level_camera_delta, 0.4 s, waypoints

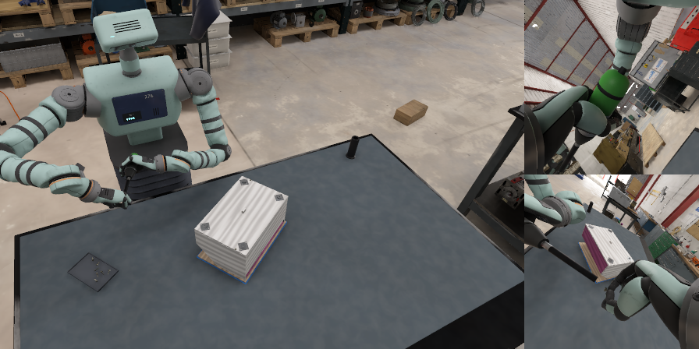R -392 855 727, -2 98 20, 100 1 7, 0, tips 15 34 89, 16 45 91, 5 38 53. L -439 875 899, -77 53 -36, 55 83 6, 0, tips 13 -35 102, 18 -40 103, 4 -38 102. Base. Camera 1151, 4 69 72, 100 -5 0

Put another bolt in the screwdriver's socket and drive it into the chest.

R500499512500500500500t501505498i500495497m500500500 L500499500500500500500t507482492i498519489m500501499 B500500500
